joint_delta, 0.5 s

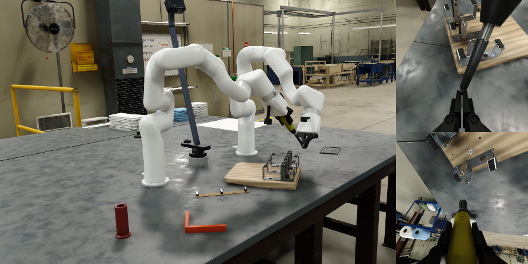R joints 16 8 35 119 31 22 115, 433 153 256, 16 61 -78, -99 6 -15, 33. L joints -12 -1 1 142 50 53 -127, 457 290 122, 10 -61 -79, -98 -17 0, 3. Camera 1361 -1286 538, -71 68 -19, 69 72 -4

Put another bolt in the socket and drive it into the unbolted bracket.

R497499503500512500491467 L502490502504499500508497
